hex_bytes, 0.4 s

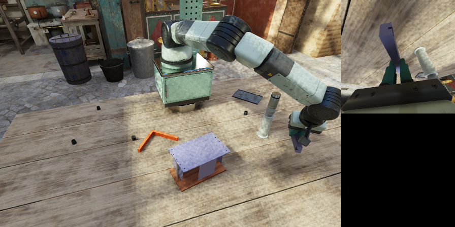R 461 515 544, 16 89 42, -93 0 36, 15. Camera 618, -2 60 80, 100 3 0

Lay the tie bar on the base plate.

50D81879C888B3897BFFB
